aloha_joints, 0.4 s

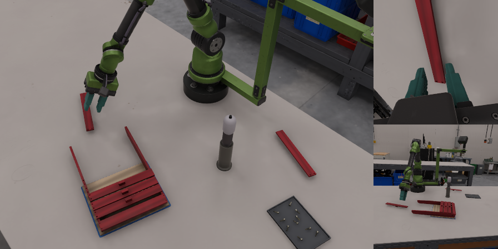R joints 6 19 -12 128 0 9 93, 395 -132 65, 41 -18 -90, -82 37 -45, 31. Camera 744 731 910, -45 -51 -73, -75 67 0
[0.098, 0.325, -0.213, 2.231, 0.005, 0.155, 1.624, 0.33]

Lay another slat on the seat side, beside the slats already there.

[0.023, 0.405, -0.265, 2.522, 0.254, -0.696, 1.867, 0.26]
